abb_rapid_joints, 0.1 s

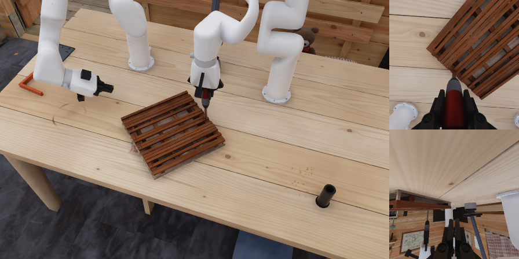R joints -58 22 31 129 21 84 -151, 346 -345 94, -43 75 -50, -88 -47 5, 2. L joints -9 -25 46 138 20 62 29, 336 83 199, -1 1 -100, 6 -100 -1, 32. Camera 1209 348 1122, -59 -21 -78, -32 95 -1
T_ROB_R: MoveAbsJ [-57.6,22.5,31.5,128.5,21.0,84.1,-151.3], vmax, fine, tool0;
T_ROB_R: g_MoveTo 2.0;
T_ROB_L: MoveAbsJ [-8.6,-24.5,46.5,138.0,19.9,61.7,29.1], vmax, fine, tool0;
T_ROB_L: g_MoveTo 31.8;

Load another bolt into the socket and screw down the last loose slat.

T_ROB_R: MoveAbsJ [-57.1,25.1,35.8,131.7,25.7,81.5,-151.4], vmax, fine, tool0;
T_ROB_R: g_MoveTo 0.0;
T_ROB_L: MoveAbsJ [-8.4,-24.6,46.5,138.8,20.4,60.7,28.8], vmax, fine, tool0;
T_ROB_L: g_MoveTo 0.0;
